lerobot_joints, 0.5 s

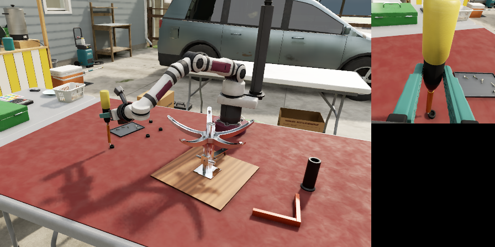R joints 23 69 55 -102 95 -87, 408 -420 156, -37 -86 -34, -92 39 1, 29. Camera 1217 218 557, -86 -32 -40, -36 93 3
{"j1.pos": 22.8, "j2.pos": 68.9, "j3.pos": 54.9, "j4.pos": -101.8, "j5.pos": 94.8, "j6.pos": -86.6, "grip.pos": 37}

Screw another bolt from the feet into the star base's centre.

{"j1.pos": 22.6, "j2.pos": 69.7, "j3.pos": 53.5, "j4.pos": -102.0, "j5.pos": 93.9, "j6.pos": -87.1, "grip.pos": 0}
